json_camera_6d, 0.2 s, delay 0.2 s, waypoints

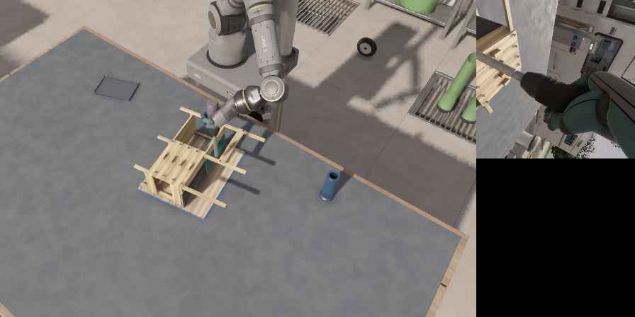R -89 -115 1145, -65 -11 75, -61 66 -43, 0, tips 13 40 103, 17 47 103, 4 36 103. Base. Camera 1138, 1 -59 -81
{"arm": {"position": [-0.089, -0.115, 1.145], "rotation": [0.448, 0.741, 0.499, -0.614, 0.661, -0.431], "gripper": 0.000, "thumb": [0.013, 0.040, 0.103], "index": [0.017, 0.047, 0.103], "middle": [0.004, 0.036, 0.103]}, "base": [0.000, 0.000, 0.000]}

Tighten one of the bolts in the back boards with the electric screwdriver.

{"arm": {"position": [-0.145, -0.133, 1.161], "rotation": [0.439, 0.725, 0.531, -0.615, 0.673, -0.411], "gripper": 0.000, "thumb": [0.016, 0.054, 0.096], "index": [0.017, 0.036, 0.097], "middle": [0.004, 0.037, 0.105]}, "base": [0.000, 0.001, 0.000]}
